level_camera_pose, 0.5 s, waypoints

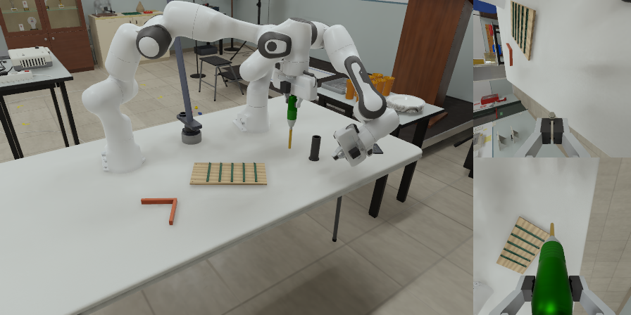R 206 446 1201, 0 100 0, 54 0 -84, 36. L 406 691 1234, -82 54 -19, 50 83 25, 2. Camera 786, 0 49 87, 100 0 0
R552612550500600500554500416036 L602673559418554481550583525002

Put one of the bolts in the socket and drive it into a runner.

R551611550500600500555500417000 L585671553408534478510572568005
